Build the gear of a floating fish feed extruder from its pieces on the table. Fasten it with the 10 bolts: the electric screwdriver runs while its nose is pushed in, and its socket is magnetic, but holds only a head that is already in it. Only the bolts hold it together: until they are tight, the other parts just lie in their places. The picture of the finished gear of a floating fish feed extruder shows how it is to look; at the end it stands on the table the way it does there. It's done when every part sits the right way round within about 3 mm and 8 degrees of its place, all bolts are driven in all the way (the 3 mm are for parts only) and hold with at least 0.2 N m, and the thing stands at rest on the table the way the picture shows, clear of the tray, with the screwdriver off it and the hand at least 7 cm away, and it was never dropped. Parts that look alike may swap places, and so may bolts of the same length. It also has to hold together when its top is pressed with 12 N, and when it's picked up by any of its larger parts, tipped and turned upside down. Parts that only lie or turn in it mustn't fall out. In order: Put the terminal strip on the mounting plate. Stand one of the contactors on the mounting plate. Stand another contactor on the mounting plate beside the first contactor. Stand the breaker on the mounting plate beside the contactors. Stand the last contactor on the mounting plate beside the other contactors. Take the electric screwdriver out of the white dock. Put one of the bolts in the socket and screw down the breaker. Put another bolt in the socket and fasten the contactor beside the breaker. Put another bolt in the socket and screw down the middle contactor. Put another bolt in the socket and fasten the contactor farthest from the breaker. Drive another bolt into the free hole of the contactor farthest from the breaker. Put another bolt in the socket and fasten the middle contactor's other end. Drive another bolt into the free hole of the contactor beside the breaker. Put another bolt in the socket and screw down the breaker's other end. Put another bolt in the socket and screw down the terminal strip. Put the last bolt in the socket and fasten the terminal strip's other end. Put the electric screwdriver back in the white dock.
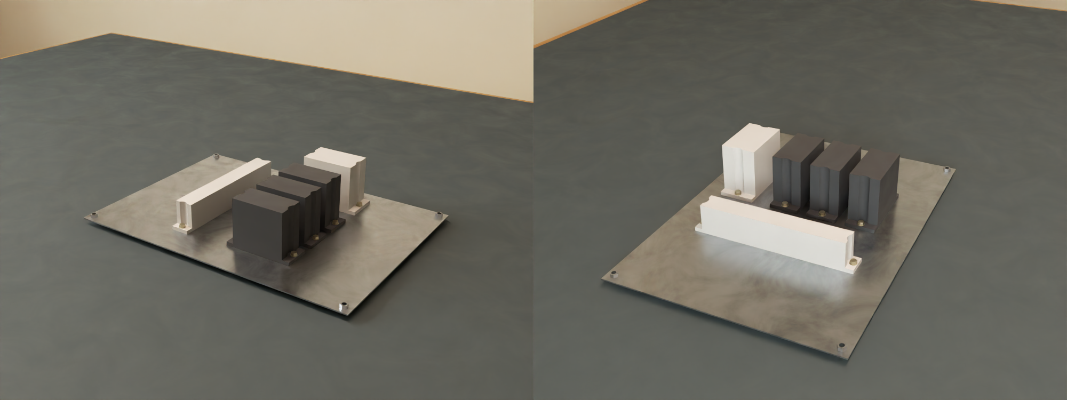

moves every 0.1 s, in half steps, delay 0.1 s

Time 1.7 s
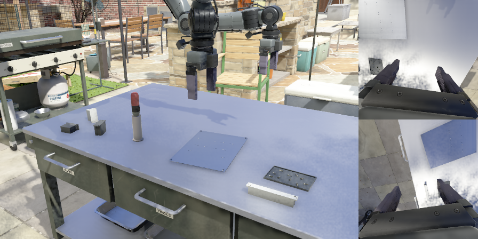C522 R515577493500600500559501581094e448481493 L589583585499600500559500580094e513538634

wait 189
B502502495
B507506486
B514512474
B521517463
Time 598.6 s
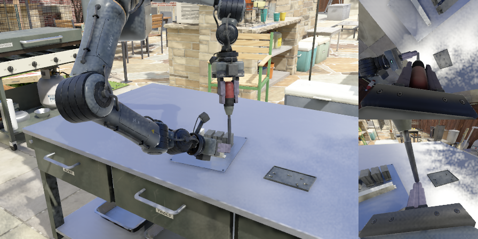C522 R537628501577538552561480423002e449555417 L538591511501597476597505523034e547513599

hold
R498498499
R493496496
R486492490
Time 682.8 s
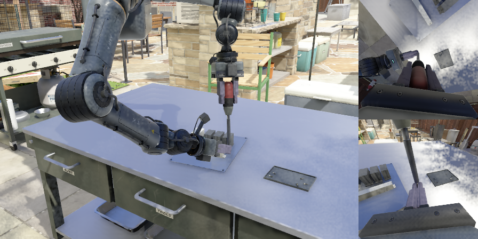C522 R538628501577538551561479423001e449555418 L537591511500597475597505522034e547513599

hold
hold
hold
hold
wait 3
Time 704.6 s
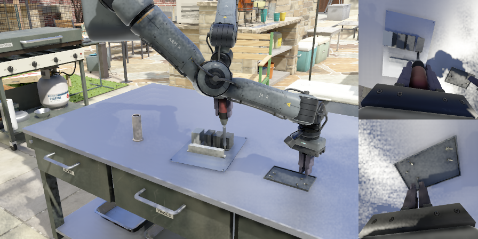C522 R601647493504600504434500575010e520561475 L538613541507599516590501456034e546503589

L501506504
L501504502
L500502500
L501502498
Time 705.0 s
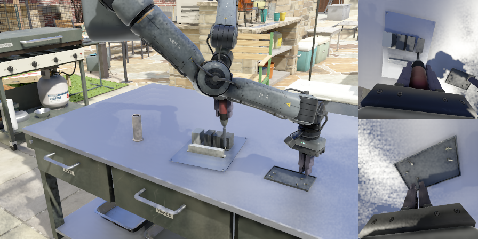C522 R601647493504600504434500575010e520561475 L538614542507599516590501457034e546504590

hold
L499500496
hold
L499498498
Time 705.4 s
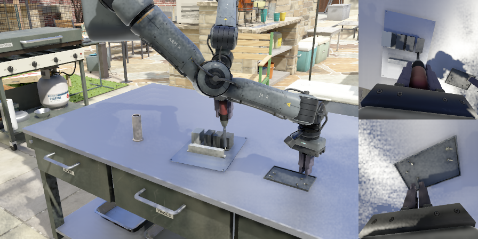C522 R601647493504600504434500575010e520561475 L538614541507599516590501456034e546504589

hold
L501498502
hold
L501498502
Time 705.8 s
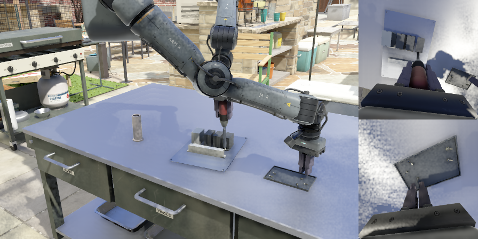C522 R601647493504600504434500575010e520561475 L538614541507599516590501456034e546504589

L500498500
L499498498
L499498496
hold
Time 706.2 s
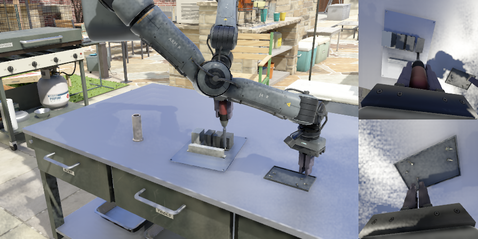C522 R601647493504600504434500575010e520561475 L538614541507599516590501456034e546504589

L503500505496500501500
L507500514491500504500
L509498519491500504500
L508498517493500504500
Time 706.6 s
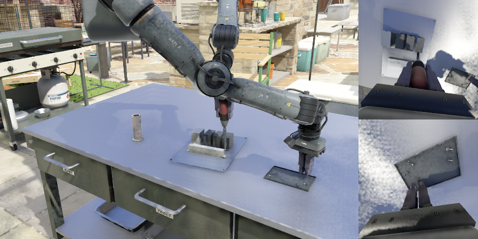C522 R601647493504600504434500575010e520561475 L539614543504599509590500456034e547504596

L506498510
L503498505500500500500
hold
L501498502502500499500
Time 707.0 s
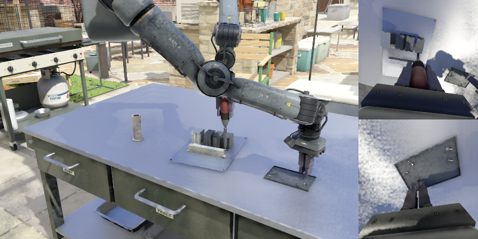C522 R601647493504600504434500575010e520561475 L540614544503600507590500456034e548504600

hold
hold
hold
L498498499
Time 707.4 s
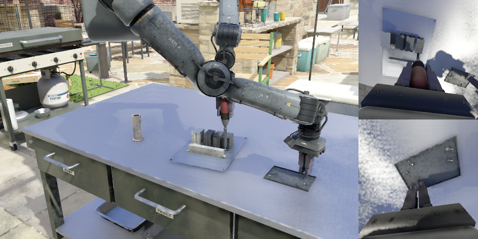C522 R601647493504600504434500575010e520561475 L540614544503600507590500456034e548504599

L497498497
L499496498
L499494498
L497492495502500499500
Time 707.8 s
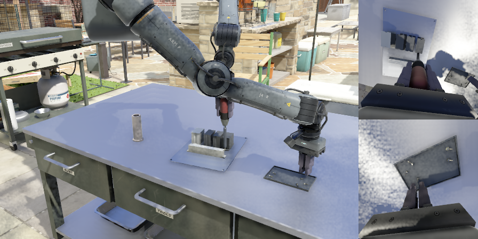C522 R601647493504600504434500575010e520561475 L539614544503600508590500456034e547503598

L496490493505500497500
L495492488507500496500
L495494488509500496500
L496494491507500496500
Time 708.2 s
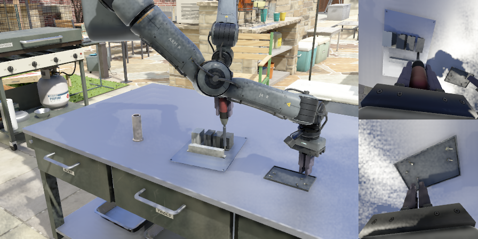C522 R601647493504600504434500575010e520561475 L538613542506599513590500456034e547503592

L499494496505500497500
hold
hold
hold
hold
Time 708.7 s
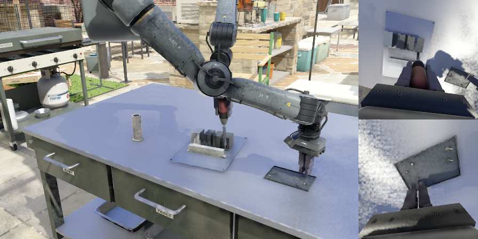C522 R601647493504600504434500575010e520561475 L538612541507599515590500456034e546503590

hold
hold
hold
hold
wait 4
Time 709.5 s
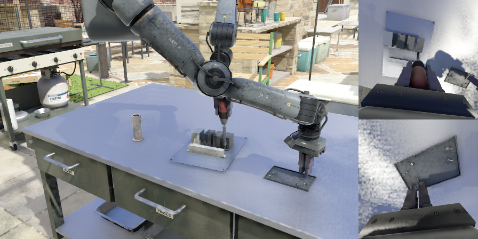C522 R601647493504600504434500575010e520561475 L538612541507599515590500456034e546503590

hold
hold
hold
hold
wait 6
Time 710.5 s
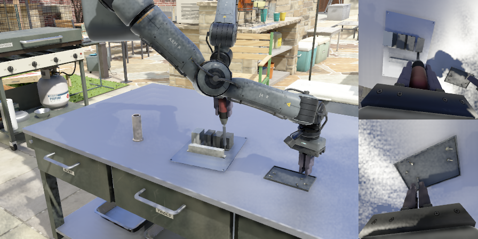C522 R601647493504600504434500575010e520561475 L538612541507599515590500456034e546503590

hold
hold
hold
hold
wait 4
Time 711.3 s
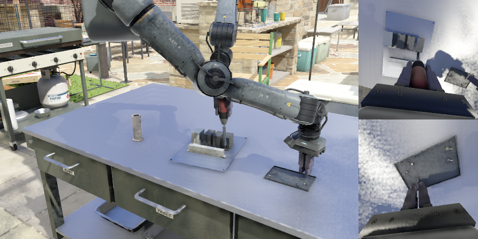C522 R601647493504600504434500575010e520561475 L538612541507599515590500456034e546503590

hold
hold
hold
hold
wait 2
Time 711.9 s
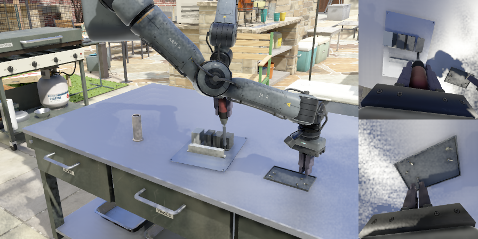C522 R601647493504600504434500575010e520561475 L538612541507599515590500456034e546503590

hold
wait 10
L502500501
L501500502
L501502504
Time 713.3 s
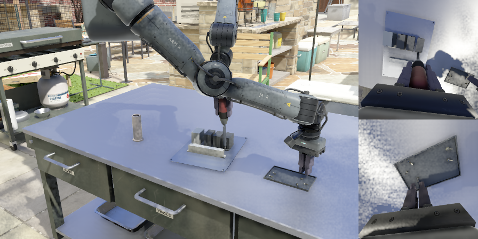C522 R601647493504600504434500575010e520561475 L538612541507599515590500456034e546503590

L501504504
L501504502
L500502500
L500502500
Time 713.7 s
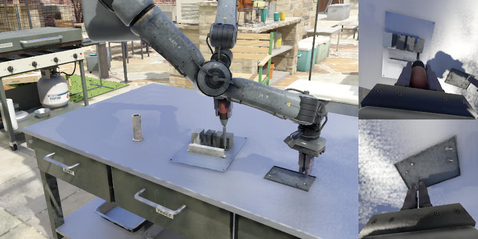C522 R601647493504600504434500575010e520561475 L538613542507599516590500456034e546503590

L502504501
L501502498
hold
L499498496
